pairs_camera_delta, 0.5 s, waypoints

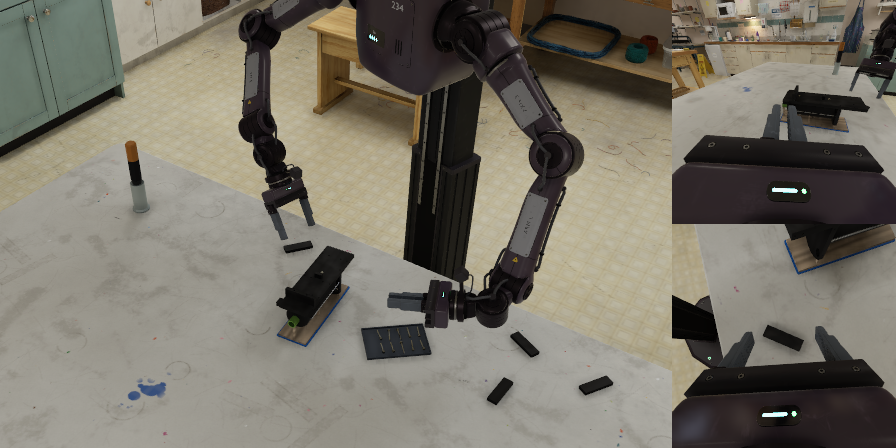R -102 11 2067, 33 93 17, -69 36 -63, 89. L 124 164 1702, -98 -6 21, 21 -51 83, 10. Base. Camera 1332, 1 -79 -61

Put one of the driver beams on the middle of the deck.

R: position x=-1 y=+23 z=+23 rotation rx=-7.9 ry=+27.9 rz=+7.6 grip=+4 | L: position x=+0 y=+0 z=+0 rotation rx=-0.1 ry=-0.1 rz=-0.1 | base forward=+0 left=+0 turn_left=+0.0
